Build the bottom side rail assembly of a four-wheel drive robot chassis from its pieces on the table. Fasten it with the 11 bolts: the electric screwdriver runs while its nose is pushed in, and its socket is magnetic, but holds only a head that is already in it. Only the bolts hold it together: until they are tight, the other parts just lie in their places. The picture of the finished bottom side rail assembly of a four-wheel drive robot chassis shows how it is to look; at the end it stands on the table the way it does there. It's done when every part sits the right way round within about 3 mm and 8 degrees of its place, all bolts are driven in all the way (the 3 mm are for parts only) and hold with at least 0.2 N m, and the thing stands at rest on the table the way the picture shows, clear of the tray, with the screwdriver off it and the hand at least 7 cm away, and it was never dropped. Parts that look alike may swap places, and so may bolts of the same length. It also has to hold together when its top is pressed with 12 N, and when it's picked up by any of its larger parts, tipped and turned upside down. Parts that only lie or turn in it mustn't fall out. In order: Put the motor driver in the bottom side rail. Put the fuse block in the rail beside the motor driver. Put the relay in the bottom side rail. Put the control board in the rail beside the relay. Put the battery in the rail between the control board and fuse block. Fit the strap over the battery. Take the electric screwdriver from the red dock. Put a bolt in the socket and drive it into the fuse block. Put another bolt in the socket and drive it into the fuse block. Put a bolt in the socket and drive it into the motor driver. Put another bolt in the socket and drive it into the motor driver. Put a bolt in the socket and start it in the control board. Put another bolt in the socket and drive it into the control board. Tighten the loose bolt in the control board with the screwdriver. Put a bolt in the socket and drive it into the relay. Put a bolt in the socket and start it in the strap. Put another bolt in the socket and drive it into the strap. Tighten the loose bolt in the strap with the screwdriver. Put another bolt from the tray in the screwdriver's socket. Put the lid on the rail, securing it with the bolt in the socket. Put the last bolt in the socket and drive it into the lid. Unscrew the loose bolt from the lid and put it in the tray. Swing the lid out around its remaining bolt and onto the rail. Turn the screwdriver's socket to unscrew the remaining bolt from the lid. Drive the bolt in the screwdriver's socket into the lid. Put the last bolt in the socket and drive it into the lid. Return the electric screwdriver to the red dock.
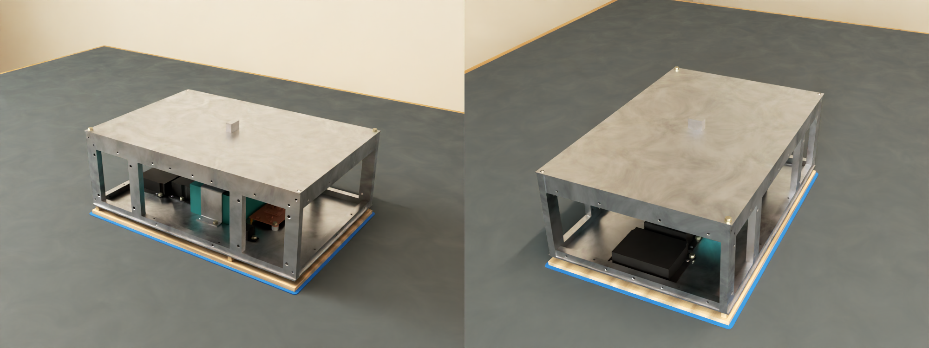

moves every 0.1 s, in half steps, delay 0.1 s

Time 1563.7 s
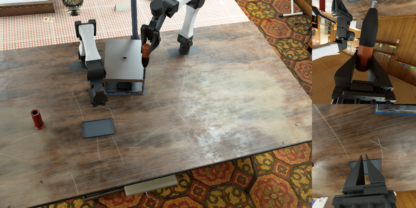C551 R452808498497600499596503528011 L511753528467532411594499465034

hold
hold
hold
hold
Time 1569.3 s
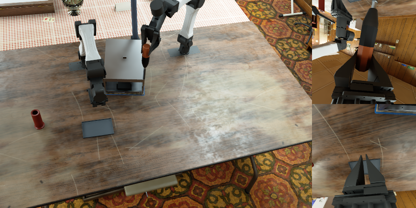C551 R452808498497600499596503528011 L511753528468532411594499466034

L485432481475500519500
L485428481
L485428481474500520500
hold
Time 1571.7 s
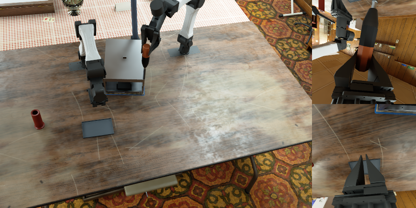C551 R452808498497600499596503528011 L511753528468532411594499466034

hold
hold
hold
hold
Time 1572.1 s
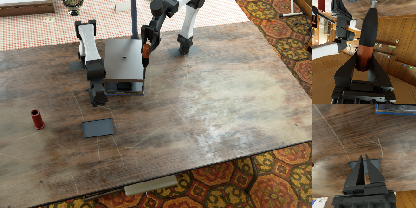C551 R452808498497600499596503528011 L511753528468532411594499466034

hold
hold
hold
hold
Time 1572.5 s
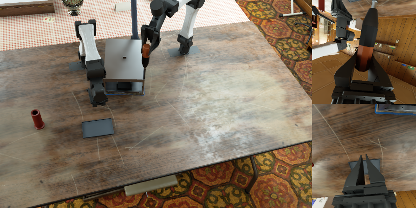C551 R452808498497600499596503528011 L511753528468532411594499466034

hold
hold
hold
hold
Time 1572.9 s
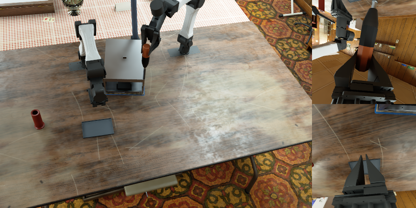C551 R452808498497600499596503528011 L511753528468532411594499466034

hold
hold
hold
hold
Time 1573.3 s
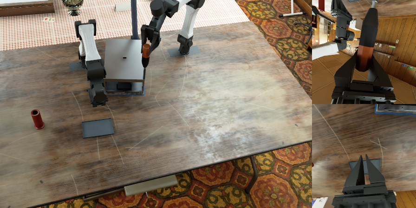C551 R452808498497600499596503528011 L511753528468532411594499466034

hold
hold
hold
hold
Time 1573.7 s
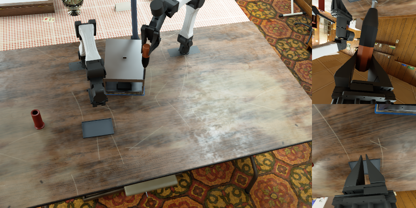C551 R452808498497600499596503528011 L511753528468532411594499466034

hold
hold
hold
hold
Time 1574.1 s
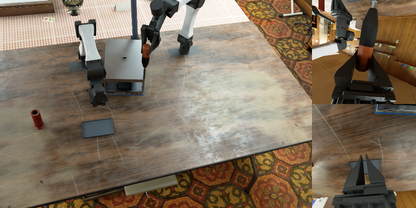C551 R452808498497600499596503528011 L511753528468532411594499466034

hold
hold
hold
hold
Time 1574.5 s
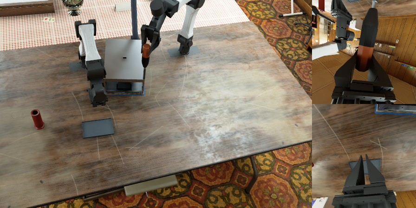C551 R452808498497600499596503528011 L511753528468532411594499466034

hold
hold
hold
hold
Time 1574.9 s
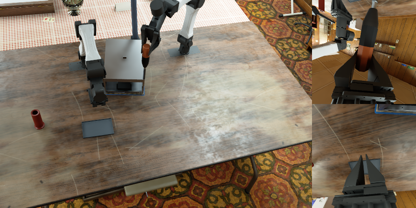C551 R452808498497600499596503528011 L511753528468532411594499466034

hold
hold
hold
hold
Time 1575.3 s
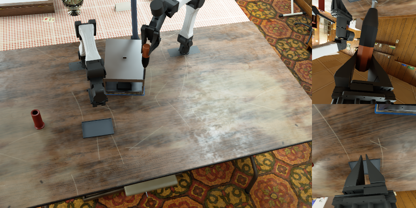C551 R452808498497600499596503528011 L511753528468532411594499466034

hold
hold
hold
hold
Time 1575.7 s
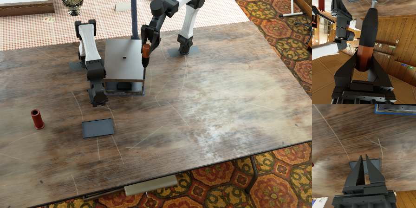C551 R452808498497600499596503528011 L511753528468532411594499466034

hold
hold
hold
hold
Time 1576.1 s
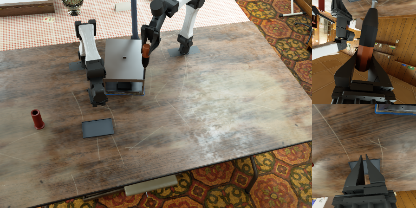C551 R452808498497600499596503528011 L511753528468532411594499466034

hold
hold
hold
hold
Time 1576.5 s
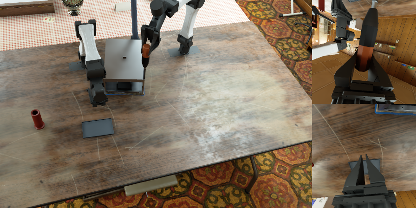C551 R452808498497600499596503528011 L511753528468532411594499466034

hold
hold
hold
hold
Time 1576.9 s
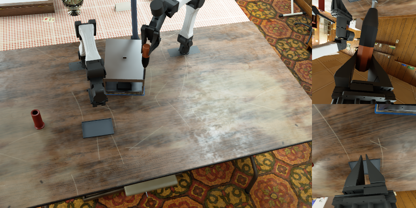C551 R452808498497600499596503528011 L511753528468532411594499466034

hold
hold
hold
hold
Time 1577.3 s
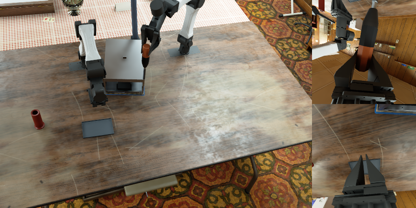C551 R452808498497600499596503528011 L511753528468532411594499466034

hold
hold
hold
hold
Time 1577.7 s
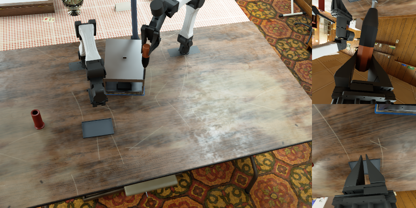C551 R452808498497600499596503528011 L511753528468532411594499466034

hold
hold
hold
hold
